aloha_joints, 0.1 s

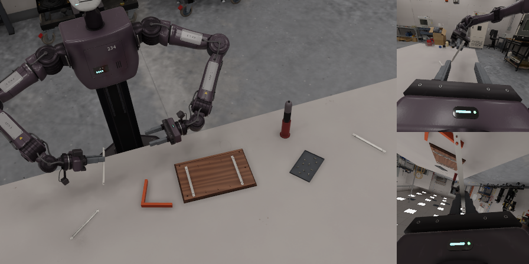R joints 66 71 -83 100 -35 49 18, 466 -153 956, -1 94 -35, -91 -15 -39, 9. L joints 62 62 -97 101 6 51 60, 451 63 963, 0 -100 1, -100 0 0, 56. Torso joints 707. Base. Camera 1666 -96 2324, -64 19 -75, 37 93 -7
[1.088, 1.086, -1.699, 1.766, 0.099, 0.896, 1.047, 0.51, 1.144, 1.235, -1.448, 1.751, -0.607, 0.852, 0.322, 0.08, 0.707, 0.000, 0.000, 0.000]

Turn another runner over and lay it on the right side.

[1.089, 1.088, -1.698, 1.769, 0.098, 0.893, 1.049, 0.51, 1.015, 1.186, -1.361, 1.811, -0.441, 0.814, 0.572, 0.00, 0.707, 0.000, 0.000, 0.000]
